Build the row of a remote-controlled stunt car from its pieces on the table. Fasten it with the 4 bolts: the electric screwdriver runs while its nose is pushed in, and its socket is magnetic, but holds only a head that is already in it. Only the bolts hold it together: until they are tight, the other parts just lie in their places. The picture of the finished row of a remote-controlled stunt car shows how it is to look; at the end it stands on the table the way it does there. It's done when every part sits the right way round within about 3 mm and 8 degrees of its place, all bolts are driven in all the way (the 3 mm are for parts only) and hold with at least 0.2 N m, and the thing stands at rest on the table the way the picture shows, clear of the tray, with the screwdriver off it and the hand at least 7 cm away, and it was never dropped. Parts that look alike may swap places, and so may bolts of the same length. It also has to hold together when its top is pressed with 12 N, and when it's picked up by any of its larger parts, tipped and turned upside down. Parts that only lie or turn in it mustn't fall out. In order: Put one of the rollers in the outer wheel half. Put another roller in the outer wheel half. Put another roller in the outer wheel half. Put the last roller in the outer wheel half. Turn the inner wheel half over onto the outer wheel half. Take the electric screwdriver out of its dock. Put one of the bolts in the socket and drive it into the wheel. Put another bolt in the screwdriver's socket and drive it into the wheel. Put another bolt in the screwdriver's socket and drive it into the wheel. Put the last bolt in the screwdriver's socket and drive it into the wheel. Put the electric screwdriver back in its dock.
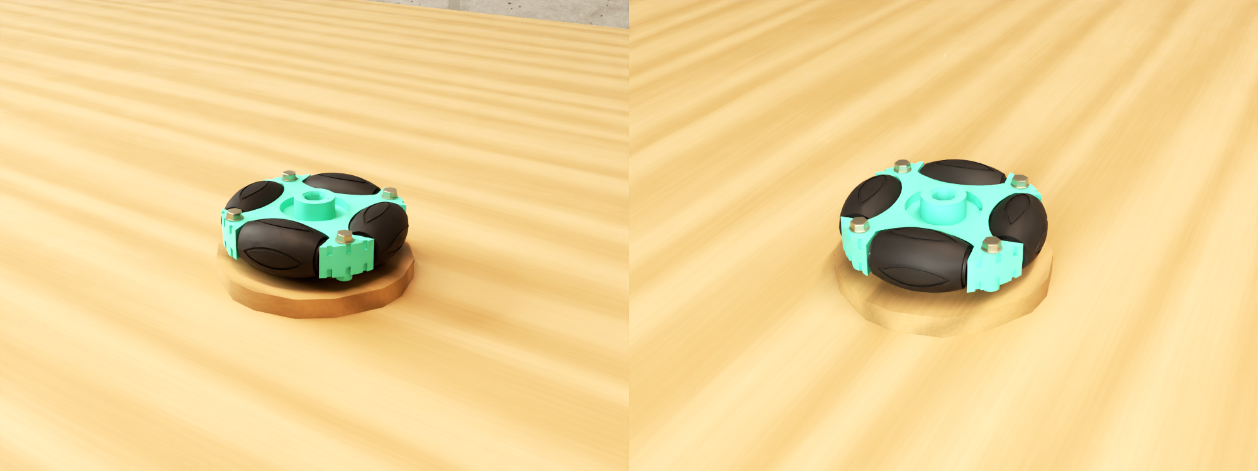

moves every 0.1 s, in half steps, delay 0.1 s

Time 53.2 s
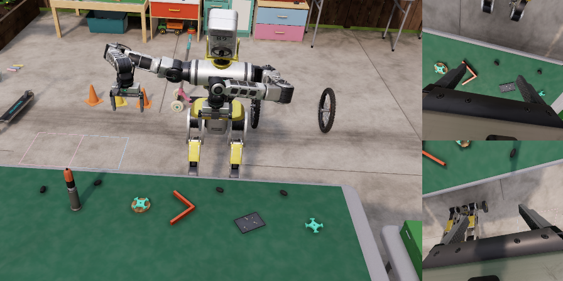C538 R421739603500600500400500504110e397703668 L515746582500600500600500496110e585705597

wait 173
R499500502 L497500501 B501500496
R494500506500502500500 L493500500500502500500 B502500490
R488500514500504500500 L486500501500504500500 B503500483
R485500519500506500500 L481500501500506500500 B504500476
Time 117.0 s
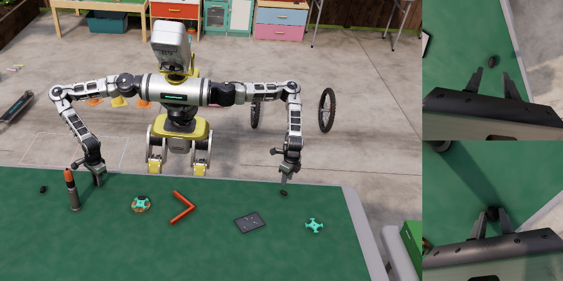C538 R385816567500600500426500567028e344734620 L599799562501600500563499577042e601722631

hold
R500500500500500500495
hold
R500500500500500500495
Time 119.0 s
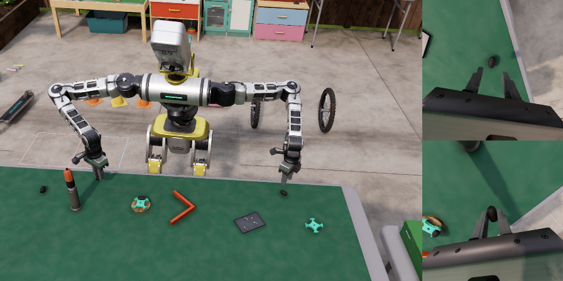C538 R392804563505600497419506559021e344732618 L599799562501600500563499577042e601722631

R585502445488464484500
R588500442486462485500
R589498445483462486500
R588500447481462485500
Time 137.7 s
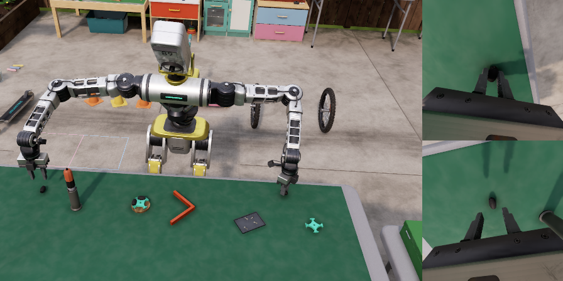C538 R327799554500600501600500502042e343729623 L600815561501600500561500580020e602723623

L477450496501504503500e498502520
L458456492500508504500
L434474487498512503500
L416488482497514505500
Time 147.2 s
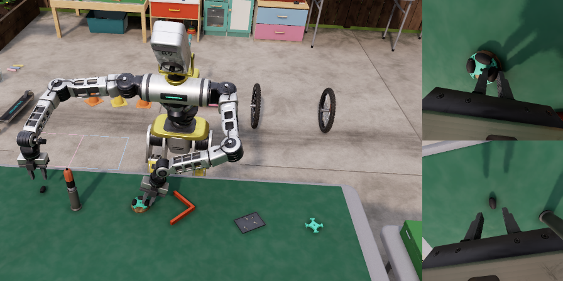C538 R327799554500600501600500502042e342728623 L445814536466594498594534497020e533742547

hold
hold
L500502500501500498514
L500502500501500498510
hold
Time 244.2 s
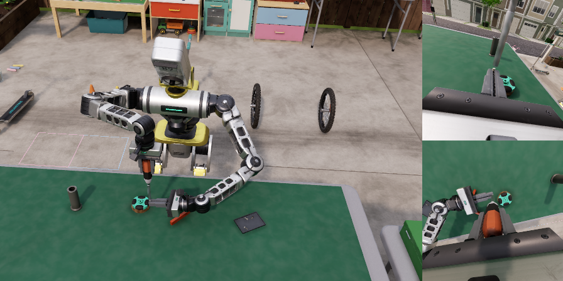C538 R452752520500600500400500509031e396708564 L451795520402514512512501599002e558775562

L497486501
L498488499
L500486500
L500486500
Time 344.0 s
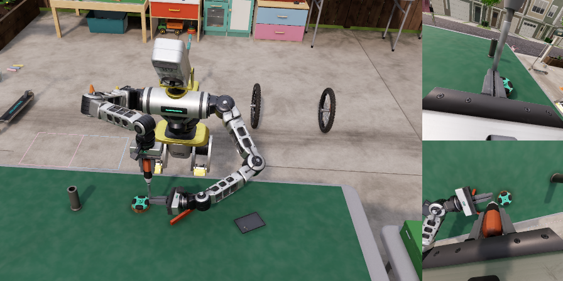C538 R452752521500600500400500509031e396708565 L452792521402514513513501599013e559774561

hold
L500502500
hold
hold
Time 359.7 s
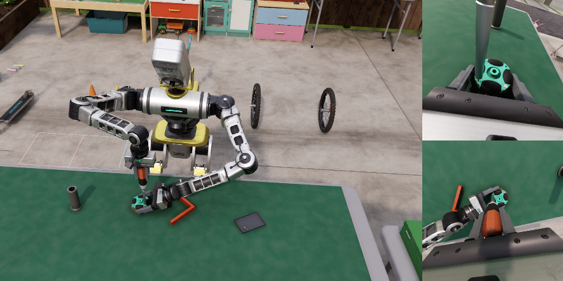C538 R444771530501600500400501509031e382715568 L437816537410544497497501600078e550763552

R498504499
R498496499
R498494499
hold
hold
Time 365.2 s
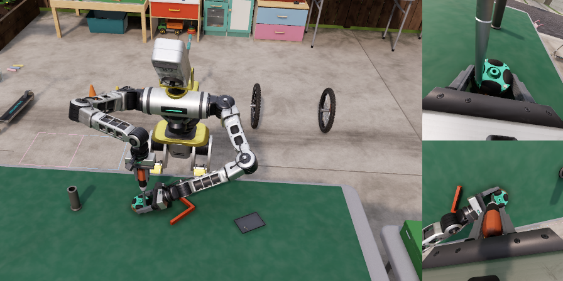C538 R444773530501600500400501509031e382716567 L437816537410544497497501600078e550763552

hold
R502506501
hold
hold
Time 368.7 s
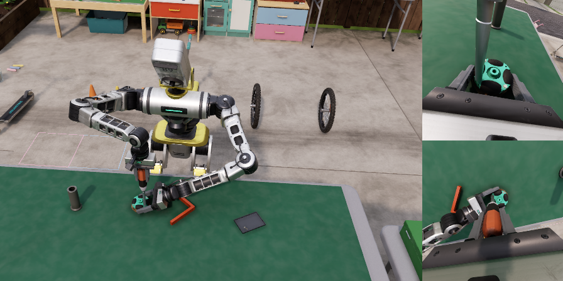C538 R444773530500600500400500509031e382716567 L437816537410544497497501600078e550763552

R499508502
hold
R498508499
hold
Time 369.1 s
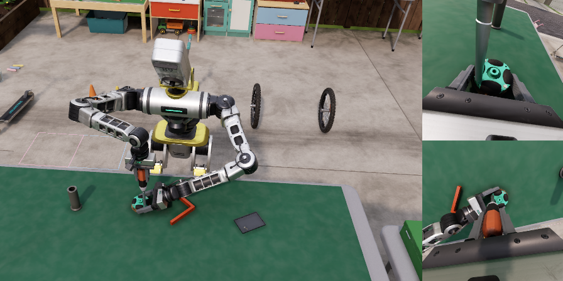C538 R444773530501600500400501509031e382717567 L437816537410544497497501600078e550763552

R500508500
hold
hold
R500508500
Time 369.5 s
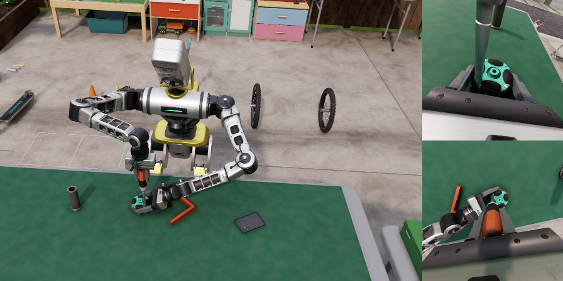C538 R444774530501600500400501509031e382717567 L437816537410544497497501600078e550763552

hold
hold
R500508500
hold
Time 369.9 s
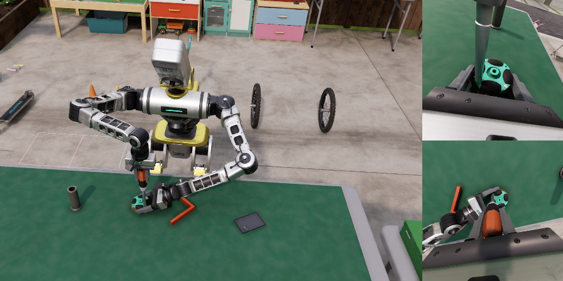C538 R444774530500600500400500509031e382717567 L437816537410544497497501600078e550763552

R500508500
hold
R500508500
R500510500
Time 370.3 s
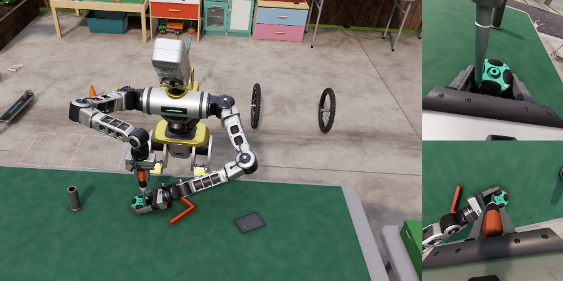C538 R444774530500600500400500509031e382717567 L437816537410544497497501600078e550763552

hold
hold
hold
hold
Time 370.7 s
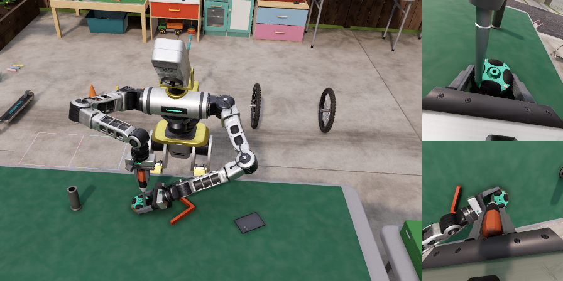C538 R444774530500600500400500509031e382717567 L437816537410544497497501600078e550763552

hold
hold
hold
hold
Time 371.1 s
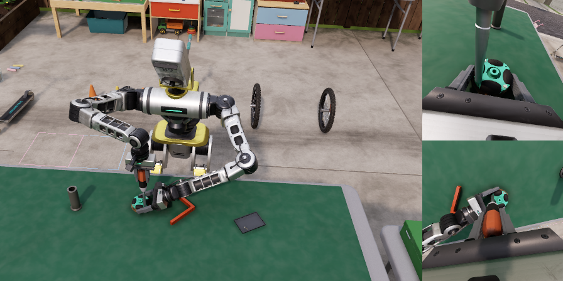C538 R444774530500600500400500509031e382717567 L437816537410544497497501600078e550763552

hold
R497506501
hold
hold
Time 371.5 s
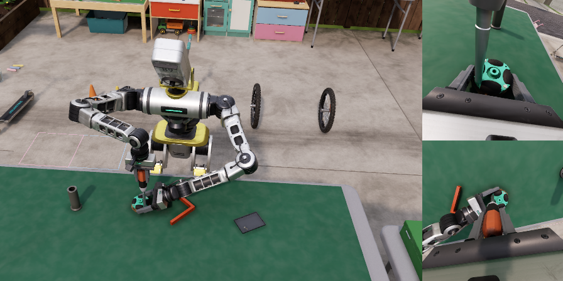C538 R444774530501600500400501509031e382717567 L437816537410544497497501600078e550763552

hold
hold
hold
hold
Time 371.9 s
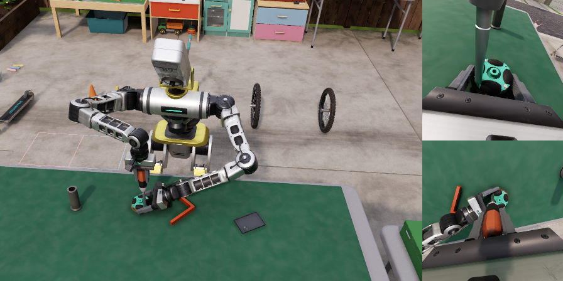C538 R444774530501600500400501509031e382717567 L437816537410544497497501600078e550763552

R500502500
R500496500
hold
hold
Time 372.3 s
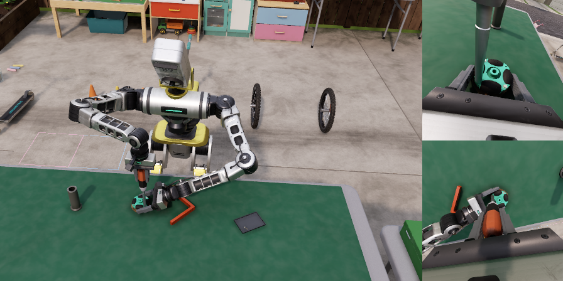C538 R444774530501600500400501509031e382717567 L437816537410544497497501600078e550763552

R500504500
R502510501
hold
R500508500
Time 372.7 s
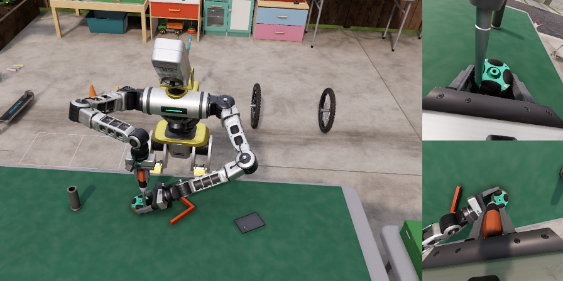C538 R444774530500600500400500509031e382717567 L437816537410544497497501600078e550763552

hold
R500508500500500500500
hold
hold
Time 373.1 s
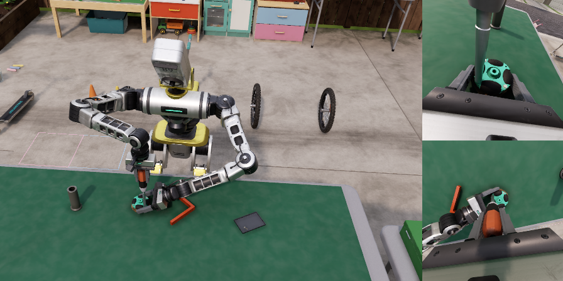C538 R445774530500600500400500509031e382717567 L437816537410544498498501600078e550763552

hold
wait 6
R500506500
R500502500 L500504500
R498500499 L500506500
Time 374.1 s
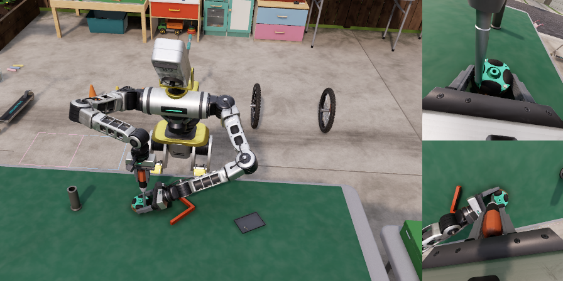C538 R445774530500600500400500509031e382717567 L437816537410544497497501600078e550763552

R498496499
R498494499 L500508500
R499488502
R499484502
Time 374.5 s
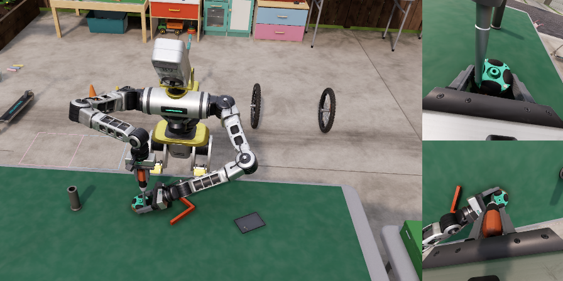C538 R444774530500600500400500509031e382717567 L437816537410544497498501600078e550763552

R500480500
R499480497
R499476497 L501504498
R500476500 L501502498500500500504
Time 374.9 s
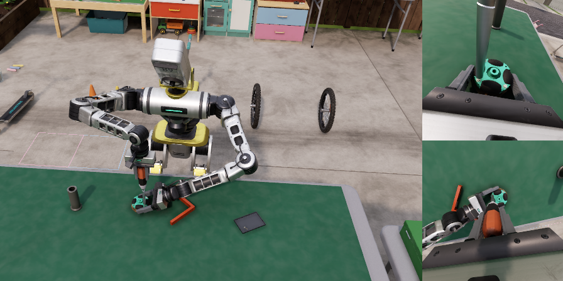C538 R444770530500600500400500509031e382715568 L436816537410544498498501600078e550763552

R500478500e503484506 L501500498
R500482500 L501498498500500500526
R500490500
hold
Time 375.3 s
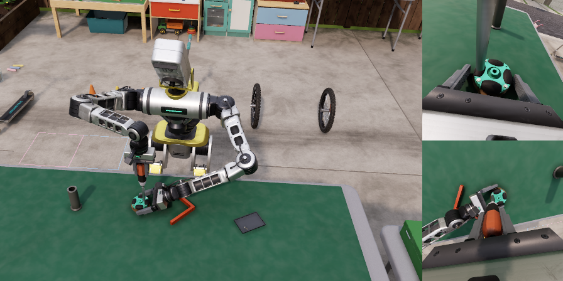C538 R444766530500600500400500509031e383713569 L437816536410544498498501600105e550763552

hold
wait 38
L502500501
L506496501
L511492502
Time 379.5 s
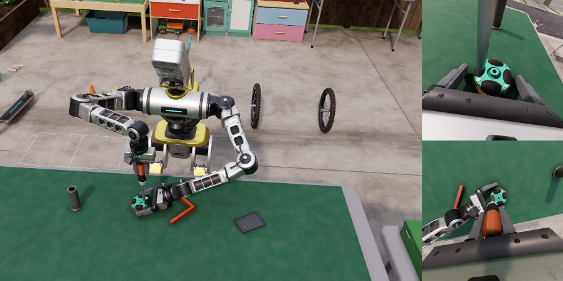C538 R444766530500600500400500509031e383713569 L437816536410544498498501600104e551763552

L521482500
L531474502
L545464503
L555458501
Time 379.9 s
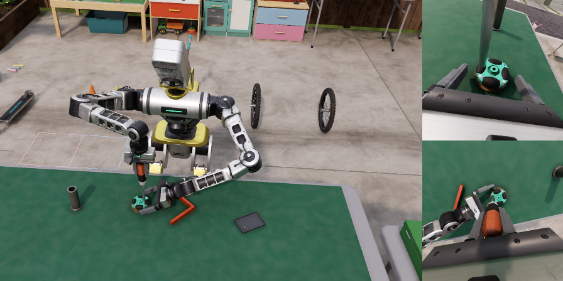C538 R444766530500600500400500509031e383713569 L441812537410544498498501600104e555760553

L563458499499500497500e557460521
L570462499497502494491
L578472492494504487500
L587486485490506481489
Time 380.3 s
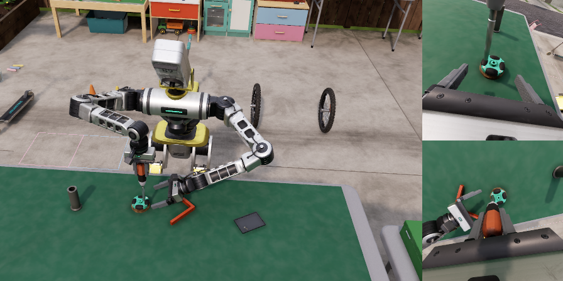C538 R444766530500600500400500509031e383713569 L455803536411546497498502600095e568752557

L592496481490510473500
L595504479488512468490
L600508474486514464500e529456526
L603508474486514464489
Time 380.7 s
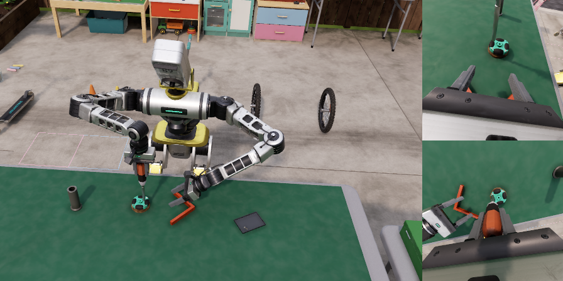C538 R444765530500600500400500509031e383713569 L475801532421561498505510599074e578743565

L604508472486516464500
L605508470489516464489
L604506467490516465500
L601506468490518465489e506478510
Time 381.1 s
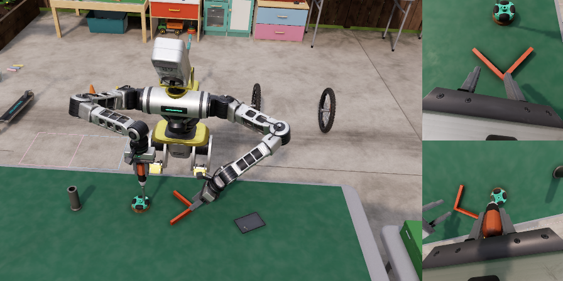C538 R444766530500600500400500509031e383712568 L498803526440580498520517596052e584736570

L601506468490518465500
L603502469493518464490
L605502470495520465500
L602502471495520465489e495482497
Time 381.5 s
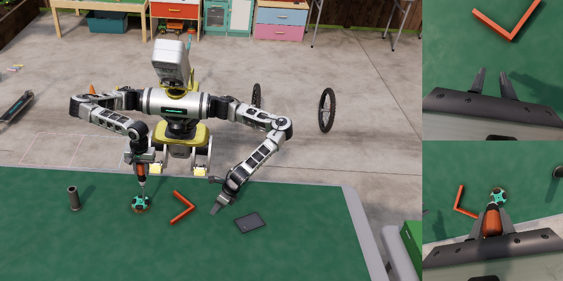C538 R444765530500600500400500509031e383713569 L520803519462593499537516591031e585733573

L600500470496520463500
L596498470498520464492
L584504474499518469500
L569514480500514477500
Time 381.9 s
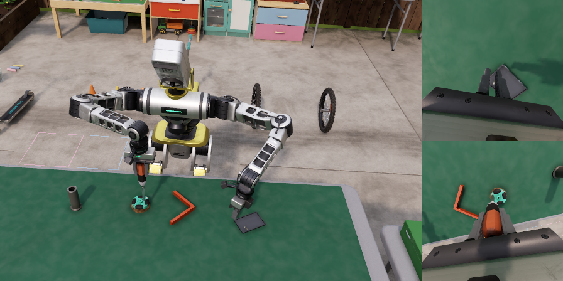C538 R444765530500600500400500509031e383713569 L542803512487599500554507584012e584730572

L546524487500508484500
L525530493501504491500
L511524497
L504516500
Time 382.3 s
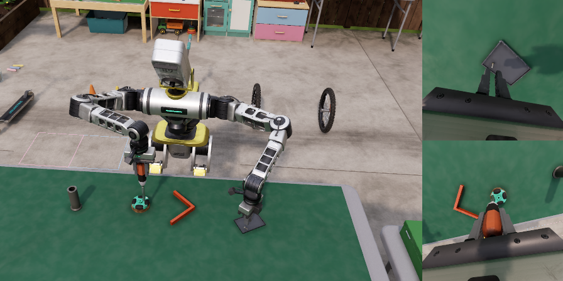C538 R444765530500600500400500509031e383713569 L553808509500600500560500580012e583731571

L500508500498500499500
hold
hold
hold
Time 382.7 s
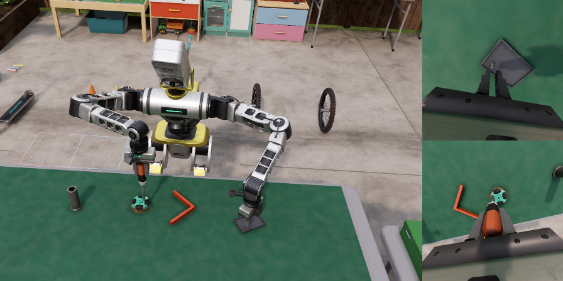C538 R444765530500600500400500509031e383713569 L554810509500600500560500580012e583732570

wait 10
L499504502
L495510501500498500500
L491516504500496500500
L489524507500494500500
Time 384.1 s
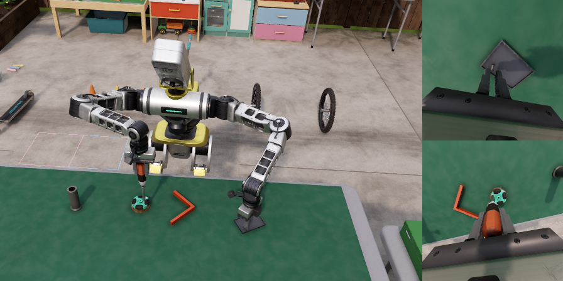C538 R444766530500600500400500509031e383713569 L552812509501600500559500581012e583732570

L491526508
L494522503500498500500
L498516499
L500510500
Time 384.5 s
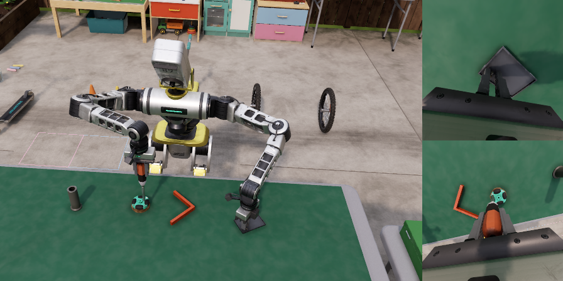C538 R444765530500600500400500509031e383713569 L551817510501600500557500582012e582734569

L500506500
hold
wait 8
L500502500500500500497
hold
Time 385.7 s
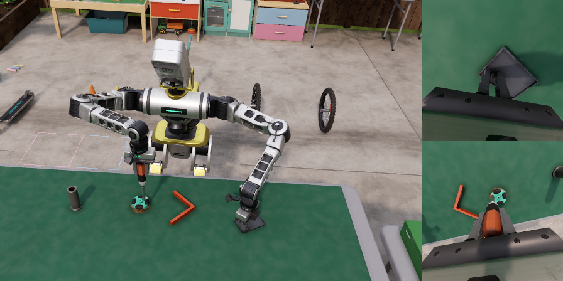C538 R444765530500600500400500509031e383713569 L551818510500600500557500582012e582734569

L500502500500500500507
L502502501500500500497
hold
hold
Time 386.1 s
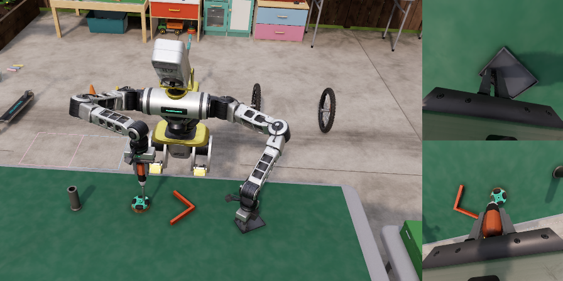C538 R444765530500600500400500509031e383713569 L551818510500600500557500582006e582734569

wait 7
L500500500
L500496500
L501490503
L499488509
L498492515
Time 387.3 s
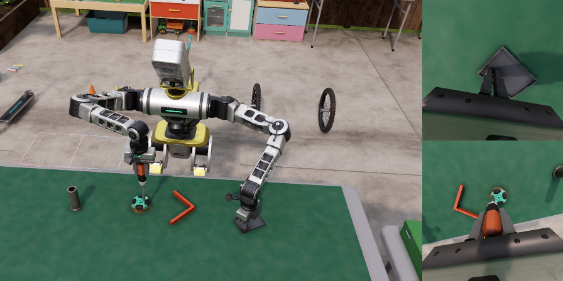C538 R444766530500600500400500509031e383713569 L551816511500600500557500582006e582734569

L499502513
L498508511
L499510506
L499508502
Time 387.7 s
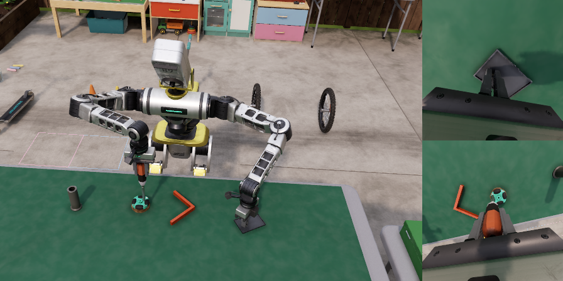C538 R444765530500600500400500509031e383713569 L551817513500600500557500582006e584734571

L500506500
L500502500500500500505
hold
hold
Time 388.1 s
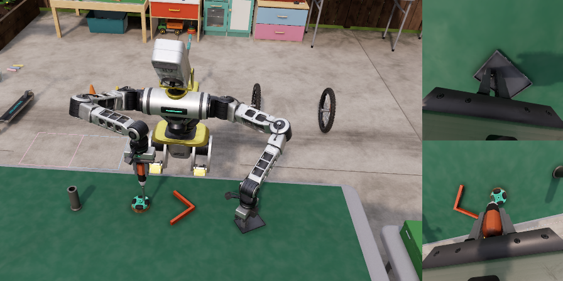C538 R444765530500600500400500509031e383713569 L551818513500600500557500582011e584734571

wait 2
L501500498
L505500496
L508500493
L511500493
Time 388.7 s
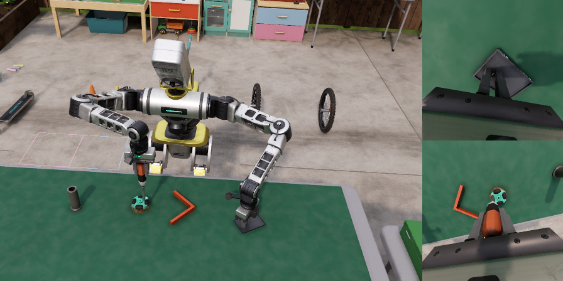C538 R444766530500600500400500509031e383713569 L551818513500600500557500582011e584734571

L510500494
L508500498
hold
hold
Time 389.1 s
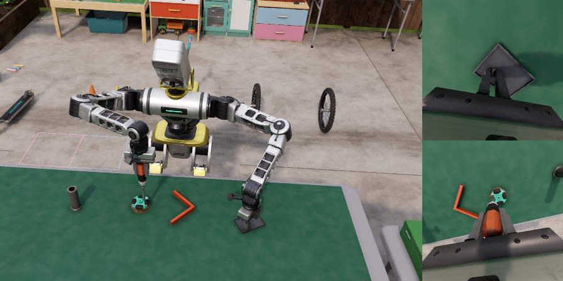C538 R444765530500600500400500509031e383713569 L553818512500600500557500582011e584735571

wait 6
L500498500500500500496
hold
hold
hold
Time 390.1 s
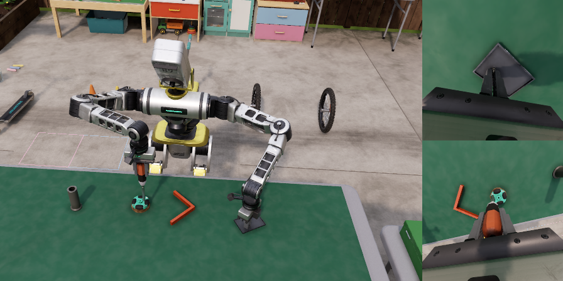C538 R444765530500600500400500509031e383713569 L553817512500600500557500582004e584734571

hold
L496500502
L495500504
L496502502
L499504502
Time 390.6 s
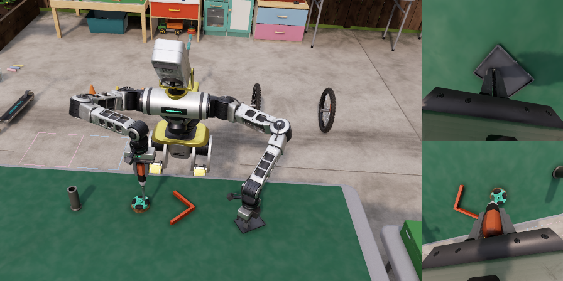C538 R444766530500600500400500509031e383713569 L553817512500600500557500582004e584734571

hold
L500502500500500500497
hold
hold
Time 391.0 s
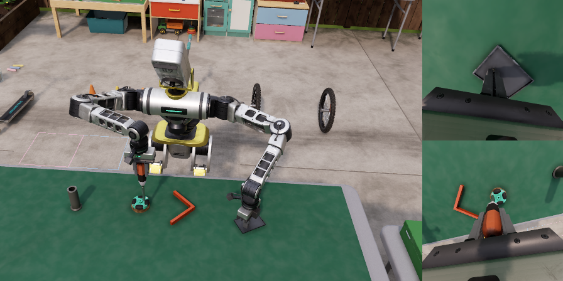C538 R444765530500600500400500509031e383713569 L553818512500600500557500582001e584734571

hold
hold
L500502500500500500504
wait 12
L500498500
L500490500
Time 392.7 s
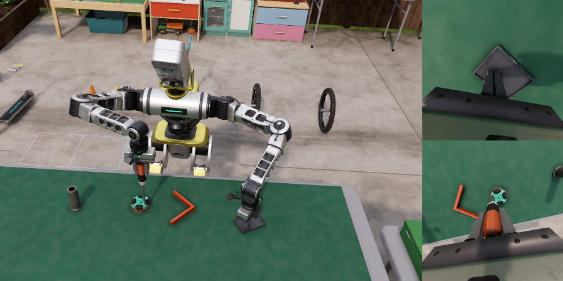C538 R444765530500600500400500509031e383713569 L553818512500600500557500582002e584735571

L498476499
L495460497501500503500
L483454497502498508500
L464458502502494517500
